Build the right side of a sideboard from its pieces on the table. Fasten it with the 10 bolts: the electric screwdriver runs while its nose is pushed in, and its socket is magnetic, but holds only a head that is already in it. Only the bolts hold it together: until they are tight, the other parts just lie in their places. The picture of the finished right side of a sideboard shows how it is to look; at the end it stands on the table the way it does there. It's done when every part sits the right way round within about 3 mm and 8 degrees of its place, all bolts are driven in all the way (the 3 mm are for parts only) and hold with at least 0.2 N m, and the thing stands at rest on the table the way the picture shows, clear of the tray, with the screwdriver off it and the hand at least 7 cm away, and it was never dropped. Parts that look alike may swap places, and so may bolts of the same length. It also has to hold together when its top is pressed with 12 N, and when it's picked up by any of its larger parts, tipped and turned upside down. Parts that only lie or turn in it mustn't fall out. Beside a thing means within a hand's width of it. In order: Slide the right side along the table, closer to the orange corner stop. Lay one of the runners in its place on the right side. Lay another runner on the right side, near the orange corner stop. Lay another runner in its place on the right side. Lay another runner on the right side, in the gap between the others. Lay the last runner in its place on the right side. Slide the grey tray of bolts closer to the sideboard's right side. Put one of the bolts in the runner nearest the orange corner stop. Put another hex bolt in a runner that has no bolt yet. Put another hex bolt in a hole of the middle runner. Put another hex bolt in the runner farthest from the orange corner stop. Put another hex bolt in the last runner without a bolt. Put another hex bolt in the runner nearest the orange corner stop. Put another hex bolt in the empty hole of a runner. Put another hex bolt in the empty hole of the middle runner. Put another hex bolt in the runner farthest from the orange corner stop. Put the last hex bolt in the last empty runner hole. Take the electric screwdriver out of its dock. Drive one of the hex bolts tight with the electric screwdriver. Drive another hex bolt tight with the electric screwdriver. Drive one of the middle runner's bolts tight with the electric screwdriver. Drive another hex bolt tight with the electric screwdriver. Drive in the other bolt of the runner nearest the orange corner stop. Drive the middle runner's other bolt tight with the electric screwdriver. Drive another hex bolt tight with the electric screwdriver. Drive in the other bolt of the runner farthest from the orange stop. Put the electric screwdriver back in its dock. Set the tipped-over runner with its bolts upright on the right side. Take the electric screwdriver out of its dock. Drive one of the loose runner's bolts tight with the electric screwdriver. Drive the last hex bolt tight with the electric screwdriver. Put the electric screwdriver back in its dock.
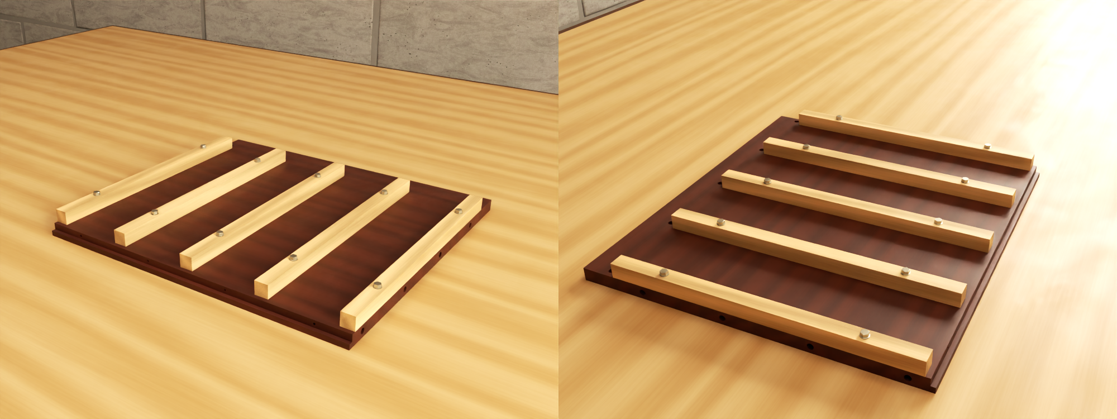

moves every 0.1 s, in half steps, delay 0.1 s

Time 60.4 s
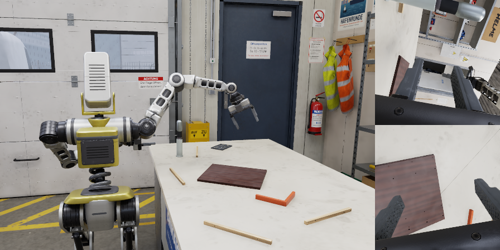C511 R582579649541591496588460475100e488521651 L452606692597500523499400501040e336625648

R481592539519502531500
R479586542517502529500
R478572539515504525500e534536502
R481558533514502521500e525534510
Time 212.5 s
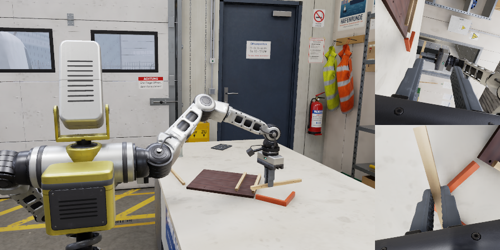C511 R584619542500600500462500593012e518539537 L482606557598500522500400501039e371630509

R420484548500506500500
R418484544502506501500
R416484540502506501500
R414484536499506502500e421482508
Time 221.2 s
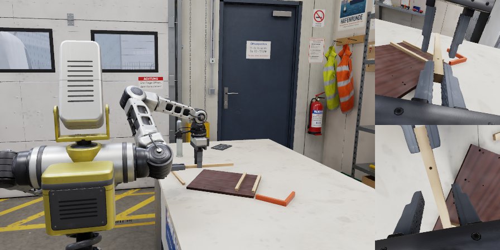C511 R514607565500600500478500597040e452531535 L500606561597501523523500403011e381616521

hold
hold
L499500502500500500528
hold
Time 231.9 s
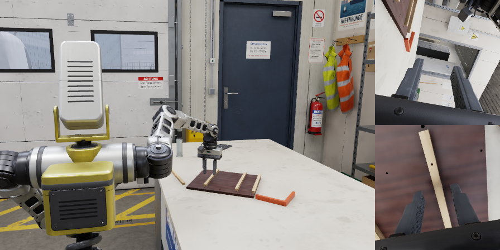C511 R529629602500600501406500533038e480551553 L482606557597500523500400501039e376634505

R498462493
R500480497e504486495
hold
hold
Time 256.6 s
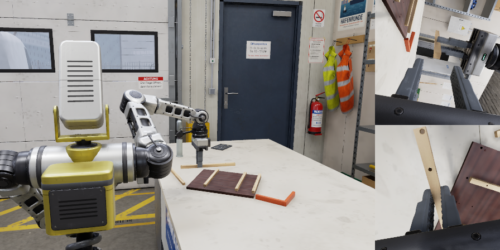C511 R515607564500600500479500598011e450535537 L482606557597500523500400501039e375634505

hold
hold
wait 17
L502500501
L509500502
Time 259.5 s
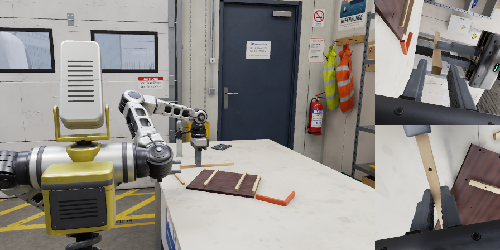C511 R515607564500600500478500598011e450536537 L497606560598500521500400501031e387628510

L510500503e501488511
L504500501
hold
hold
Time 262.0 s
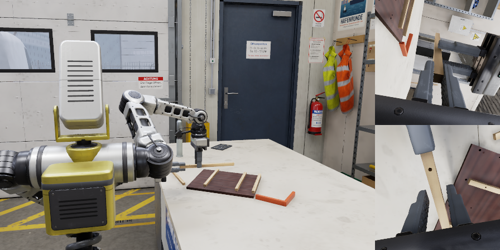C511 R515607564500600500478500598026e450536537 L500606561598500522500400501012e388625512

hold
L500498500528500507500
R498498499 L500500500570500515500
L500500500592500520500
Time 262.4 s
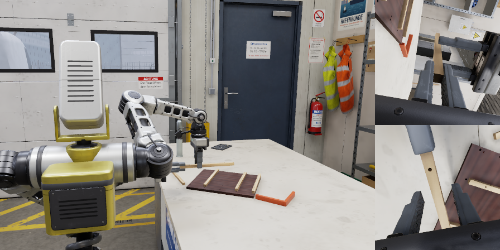C511 R515607564501600500478500598040e449536537 L500606561598500522502400492012e387624513

L500500500598500523500
L500500500599500524500
L500500500599500524500
L500500500600502522500
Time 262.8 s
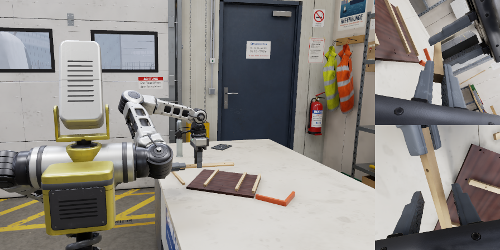C511 R514607564500600500478500598040e449536537 L500606561598500522517433428012e384621516

L500500500600502522500
L500500500598500523500
L498498499598500523500
L498500499600500522500
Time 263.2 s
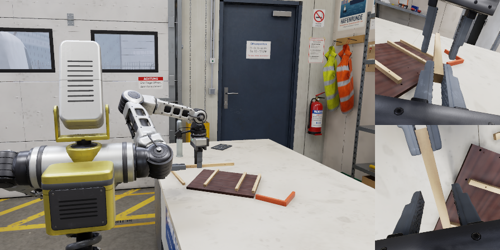C511 R514607564500600500478500598040e449536537 L500606561598500522522505403012e382618519

L500500500600500522500
L502500501599500524500
L500500500599502524500
L500500500599502524500
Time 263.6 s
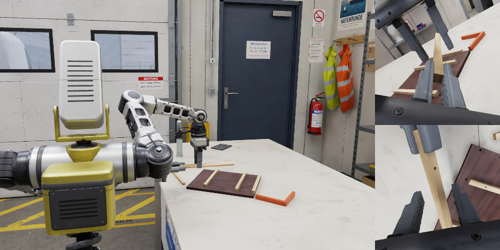C511 R514607564500600500478500598040e449536537 L500606561598500522515574434012e381616520

L500498500600500522500
L500498500574500516500
L500500500532500508500
hold
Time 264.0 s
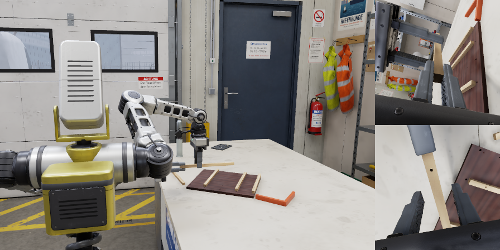C511 R514607564500600500478500598040e449536537 L500606561598500522501600492012e381615521

hold
R500500500500500500460
hold
hold
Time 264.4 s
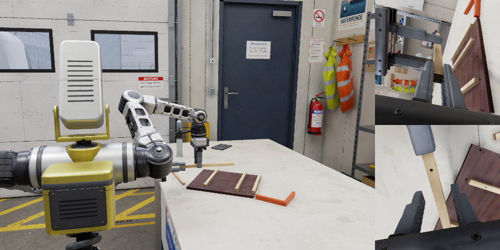C511 R514607564500600500478500598023e449536537 L500606561598501522499600500012e381615521

hold
L499500502498500499528
hold
hold
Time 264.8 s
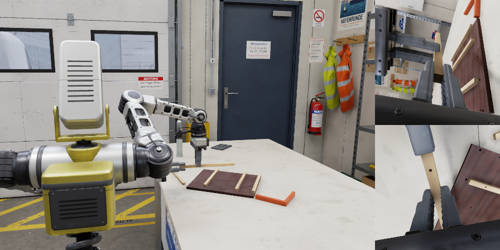C511 R514607564500600500479500598012e449536537 L500606561598501521500600499023e381615521

hold
hold
L494500498
L485500496
L471500494
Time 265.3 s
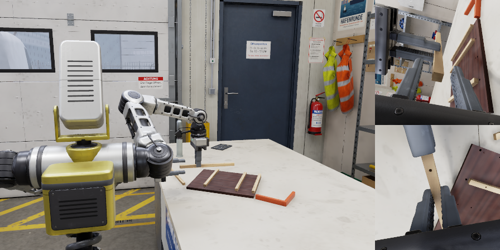C511 R514607564500600500478500598011e449536537 L500606561598500521500600499040e381615521

L458500489
L446502487
L443500485e445514489
L453498488
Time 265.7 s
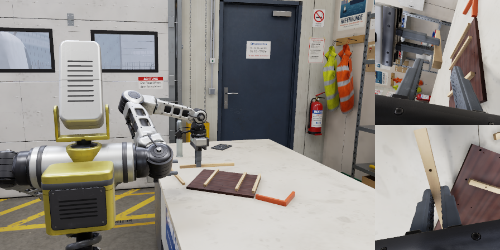C511 R514607564500600500478500598011e449536537 L491606559598500522500600499040e371616521

L468500492
L484500495
L494500498
hold
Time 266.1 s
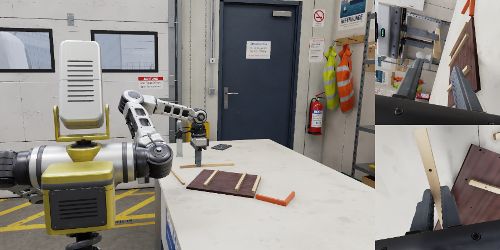C511 R514607564500600500478500598011e449536537 L483606557598500522500600499040e363618519

hold
hold
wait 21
R503500503500498500500 L500500500483500496500
R506502505500494500500 L500500500442500486500
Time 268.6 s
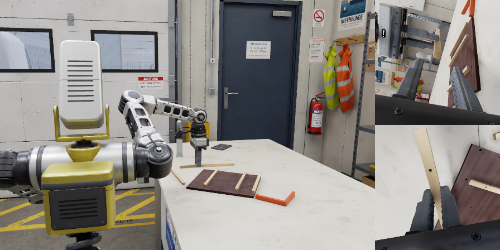C511 R514607564500600500478500598011e449536537 L483606557598500521500600497040e363618519

R511506509499488502500 L500500500411500479500
R519510515499482502500 L500498500402500477500
R528514520500476500500 L500500500400500478500
R532518524500470500500 L500500500400498478500e523532475
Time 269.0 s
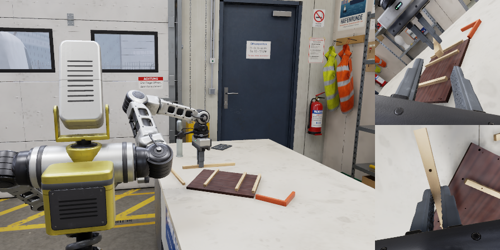C511 R518608567500600499467501595011e453536539 L483606557598500521514576437040e366623516

R533520526500468500500 L500500500402498477500
R534520528500468500500e545502518 L500500500402500477500
R534518528500468500500 L499500502401500476500
R537518527500468500500 L500500500401500476500
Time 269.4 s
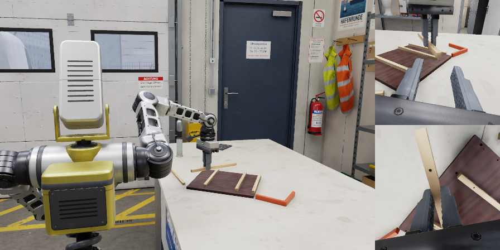C511 R525612573499600499445501584011e462537543 L483606557598500521521508403040e371629510

R537520527500468500500 L500500500400500478500
R534520528502466501500 L500500500400500478500
R534518528502466501500 L500500500402500477500
R536518529501468498500e548512511 L501500498402500477500
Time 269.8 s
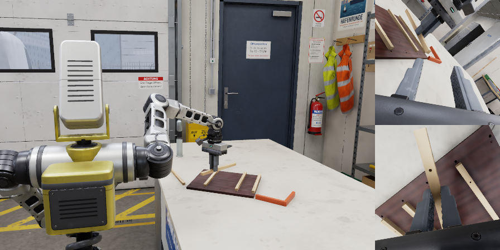C511 R533617579499600499426500567011e472539547 L483606557598500521516435426040e376633505

R537520530501468498500 L500500500400498478500
R536520529503468500500 L500498500400498478500
R535518526503470500500 L500500500420500481500
R530516524503472500500 L500500500461500491500
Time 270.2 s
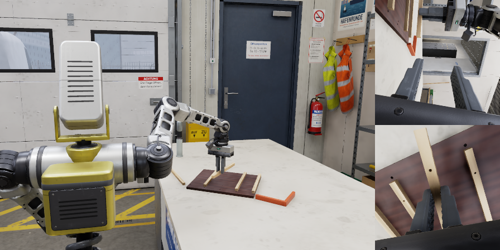C511 R541621585499600499413500549011e482543550 L483606557598500522504402483040e382637500

R523514519502478501500 Le497496503
R517510514500486500500 L500500500500500500500
R511506509501492498500
hold
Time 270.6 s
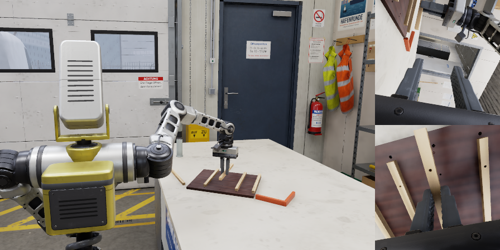C511 R546624589499600500406499533011e489547551 L483606557598500522500400501040e383637499

hold
hold
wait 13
R500502503
R501508506
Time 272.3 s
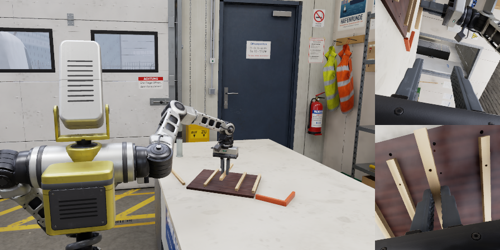C511 R547624589500600500405500532011e490547551 L483606557598500522500400500040e383637499

R500518513
R499526520
R500532523
R501536524500500500500
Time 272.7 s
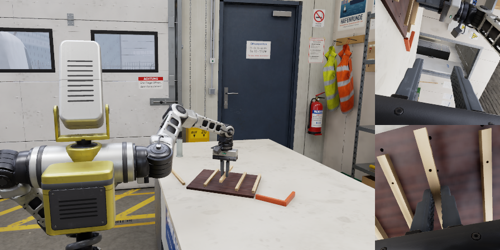C511 R547629593500600500405500532011e491550552 L483606557598500522500400500040e383637499

R501536521
R500528513
R499518507e507508501
R500510503
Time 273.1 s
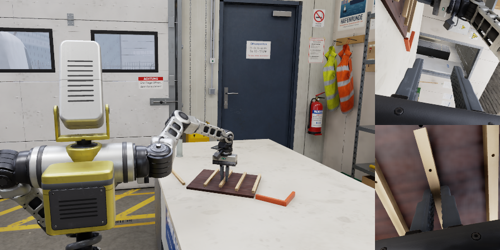C511 R547636596500600500405500532011e493557554 L483606557598500522500400500040e383637499

R500506500
R500506500
hold
R500504500 L502500501
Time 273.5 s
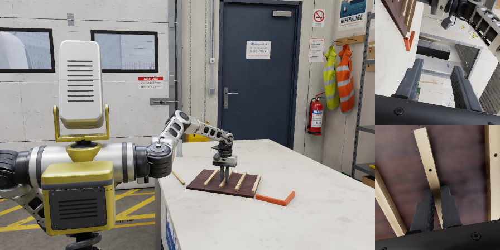C511 R547637597500600501405500532012e494558554 L483606557598500522500400500040e383637499

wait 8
R500504500499500502523
hold
hold
hold
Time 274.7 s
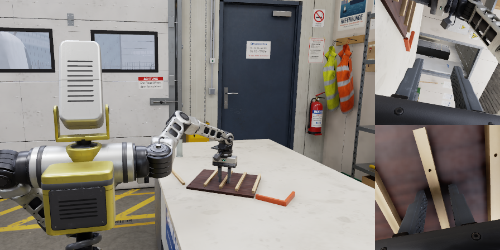C511 R547637597500600500405499532034e494558554 L483606557598500522500400500040e383637499

hold
R500494500
R498484499
R498464496
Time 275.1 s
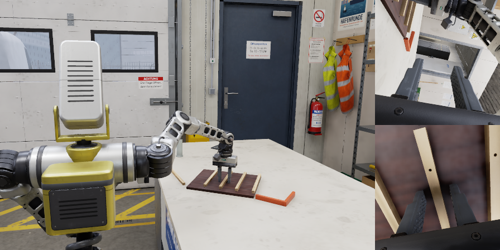C511 R547636597499600500405499533034e494558554 L483606557598500522500400500040e383637499

R499448494500500500503
R498440493
R498438490500500500507e492460488
R496450492
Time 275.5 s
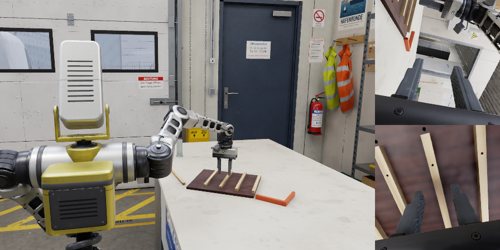C511 R546627596499600500405499532037e492552553 L483606557598500522500400500040e383637499

R497468495
R498486499
hold
hold
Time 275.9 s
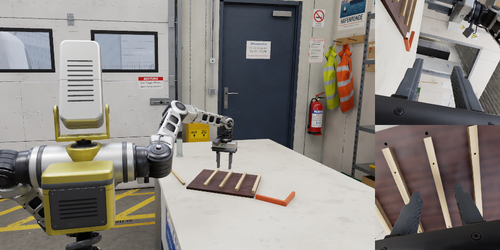C511 R546619594499600500405499532044e491547551 L483606557598500522500400500040e383637499

R501500498
hold
R500500500
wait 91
R494500501500498500500
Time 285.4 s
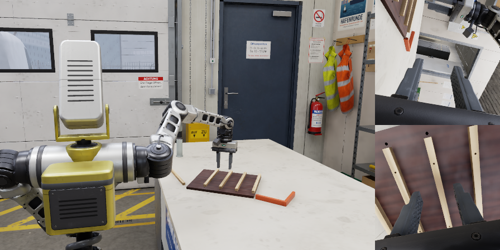C511 R546619594499600500405499532044e491547551 L483606557598500522500400500040e383637499

R486500501500494500500
R470502502500488500500
R452502502500480500500
R435502504500474500506e452480492
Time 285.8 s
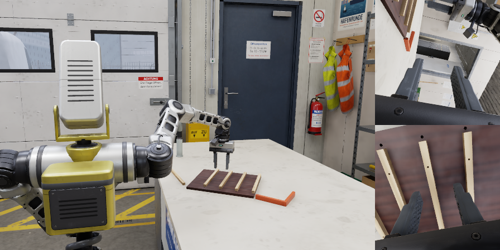C511 R541619594499600500403499526044e488546551 L483606557598500522500400500040e383637499

R422504504498470499500
R418504503498466499506
R415504503500464500500e442482486
R414504505500466500506
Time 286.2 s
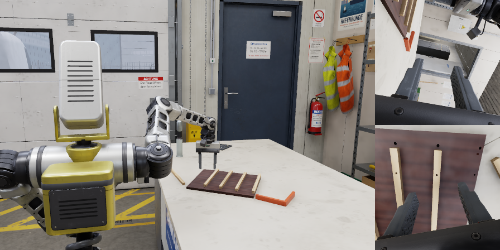C511 R524620595500600500400500502056e475543549 L483606557598500522500400500040e383637499

R415502503500466500500
R418502503499468502506e453488482
R428502503499472502500
R443502503500476500506
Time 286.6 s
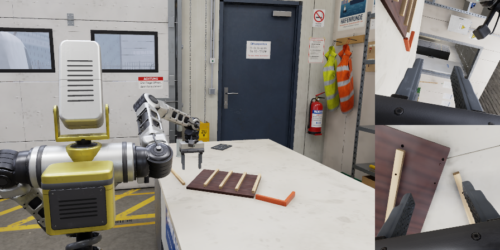C511 R507620596500600500402500479068e463539545 L483606557598500522500400500040e383637499

R462502503500484500500
R479500501500492500500
R492500501
hold
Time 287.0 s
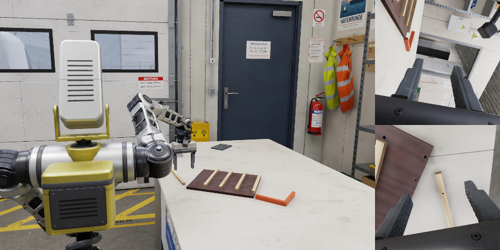C511 R498621597500600500406500466074e457539543 L483606557598500522500400500040e383637499

hold
hold
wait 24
R496504505
R494510513
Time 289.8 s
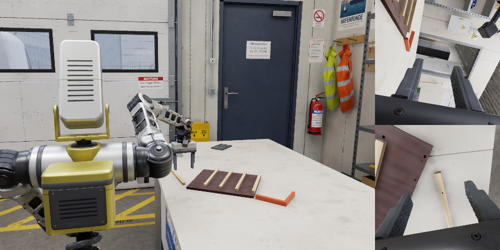C511 R498621597500600500406500466074e457539543 L483606557598500522500400500040e383637499

R490520525
R485528537500498500485
R483536546
R481542552500500500482e506562528
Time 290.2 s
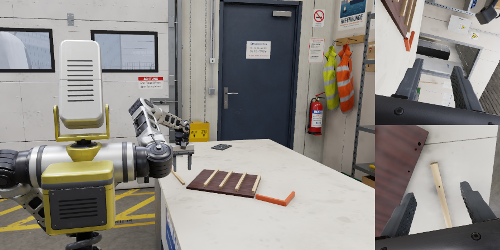C511 R496625602500600500406500466063e458544546 L483606557598500522500400500040e383637499

R482544547
R486542540502500501489
R491536526e509542515
R495532516
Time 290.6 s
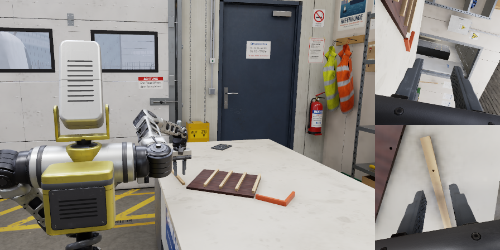C511 R492635613500600499406500466034e461556552 L483606557598500522500400500040e383637499

R495524509e498528506
R499514504
R499506502
R500502500
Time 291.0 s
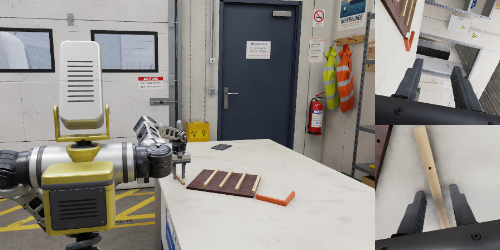C511 R491640615500600500406500466034e461563553 L483606557598500522500400500040e383637499

hold
hold
R500500500500500500466
hold
hold
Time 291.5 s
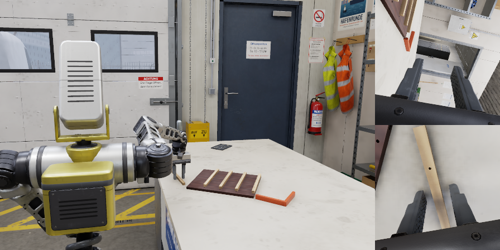C511 R491640615500600500406500466032e461563553 L483606557598500522500400500040e383637499

hold
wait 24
R500498500 L497500500
R500492500 L488498498
R500482500 L477498497
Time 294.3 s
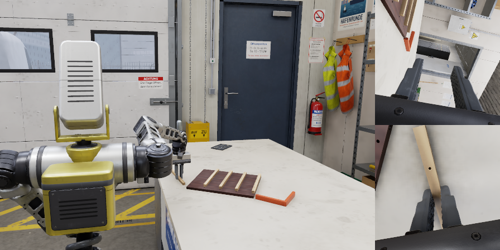C511 R491639615500600500406500466011e461563553 L482606557598500522500400500040e383637499

R500468500 L458496497
R501458498 L440494498
R505454497500506500500 L424492498
R511458493500512500500 L416492496
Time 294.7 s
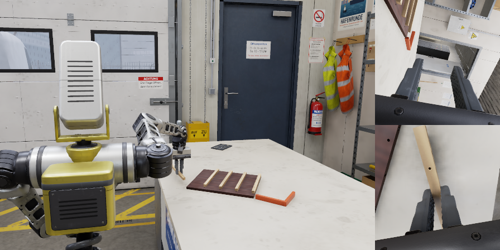C511 R491632615500600500406500466011e460559552 L471605557598500522500400500040e377639498

R520468488500518500500 L413492493
R528480481500524500500 L411492492
R535488479500530500500e507482498 L411494495
R538494479500532500500 L413494496
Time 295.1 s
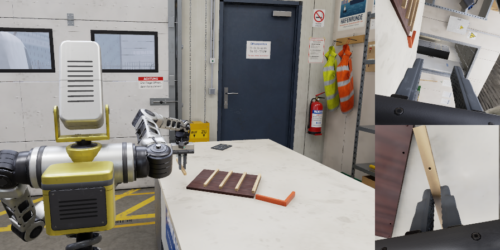C511 R495626612500600500402500479012e460555551 L454603556598500522500400500040e363640495

R539498477500532500500 L411492495
R539498477500534500500 L410490494
R539496477500534500500 L413490493e453496475
R540496479498534499500 L413492493
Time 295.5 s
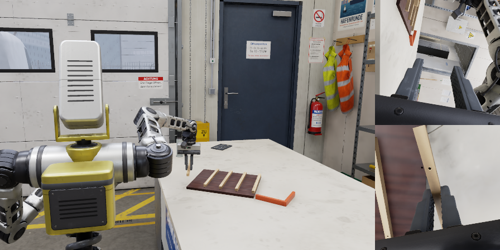C511 R505625606500600500400500508012e461553551 L432601554598500522500400500040e350639489

R536496481500530500500 L411492495
R529498480500524500500 L413492496
R521498486500518500500 L413494496
R513500493500512500500 L412494498e468490479
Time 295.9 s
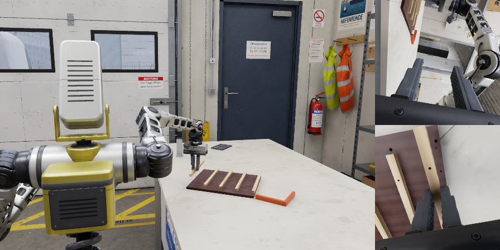C511 R512624602500600500404500529011e463552551 L412599553598500522500400500040e340637484

L420494497
L434494495
L453496498
L470498499
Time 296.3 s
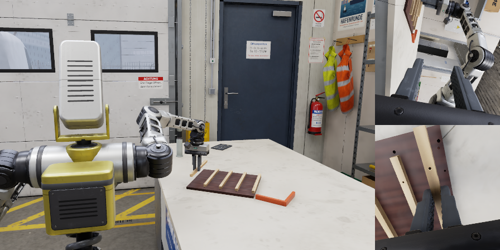C511 R513624601500600500405500532011e464552552 L395598552598500522500400500040e333635479

L486498499
R500498500
hold
hold
R500500500
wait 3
